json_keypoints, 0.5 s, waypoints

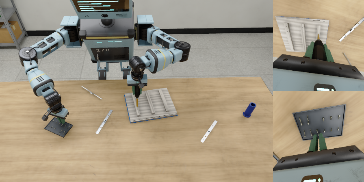R 574 -295 789, 0 0 -100, -38 -93 0, 7. L 501 173 957, 1 1 -100, -1 -100 -1, 29. Base. Camera 1349 127 1871, -68 3 -73, 5 100 0
{"right": {"points": [574.6, -295.4, 909.2, 579.6, -282.9, 789.1, 569.4, -308.1, 789.2]}, "left": {"points": [500.9, 172.5, 1077.1, 501.2, 148.7, 956.9, 501.7, 198.1, 957.3]}, "base": [0.0, 0.0, 0.000]}

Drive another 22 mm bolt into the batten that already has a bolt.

{"right": {"points": [579.0, -296.1, 893.9, 584.6, -282.9, 773.9, 573.8, -309.4, 773.9]}, "left": {"points": [500.2, 171.9, 1066.0, 500.5, 162.5, 945.9, 500.7, 183.0, 946.1]}, "base": [0.0, 0.1, 0.000]}
